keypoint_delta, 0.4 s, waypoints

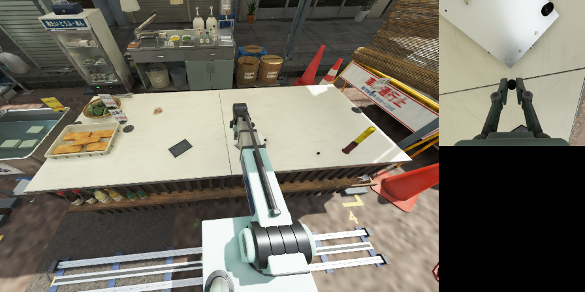R 110 749 657, -1 100 0, -8 0 -100, 16. Base. Head -5 52. Camera 852, 0 79 61, 100 0 0

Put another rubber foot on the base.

R539525510502499495503499503 B500500500 E500500
